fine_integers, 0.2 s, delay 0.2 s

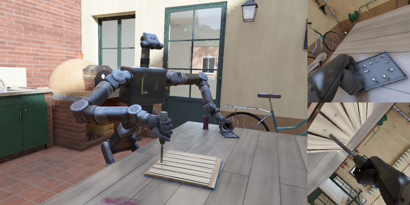R 614 -316 934, 90 -43 -10, 41 89 -21, 0, tips 35 65 101, 20 36 70, 5 34 70, -9 30 67, -21 28 66. L 355 504 760, 24 -6 -97, -51 -85 -7, 7, tips 18 -31 106, 18 -63 108, 7 -43 74, -10 -40 66, -21 -39 59. Base. Camera 1284 -922 1198, -77 62 -14, 62 78 3
61422,-31601,93409,2043,16795,-4987,0,3454,6521,10137,1961,3609,7050,527,3440,7047,-879,2981,6724,-2070,2846,6601,35501,50431,76011,-29943,8470,-3963,734,1768,-3102,10637,1796,-6348,10803,654,-4325,7430,-975,-3987,6613,-2132,-3922,5939,0,0,0

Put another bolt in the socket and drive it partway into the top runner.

61396,-31593,93478,2056,16853,-4971,0,3168,7160,9747,2178,4570,5530,451,4238,5742,-977,4175,5019,-2265,4044,4797,35457,50450,75845,-29938,8466,-3971,15,1765,-3592,10644,1895,-5664,10811,652,-4341,7373,-979,-4041,6550,-2085,-3930,5890,0,5,-1
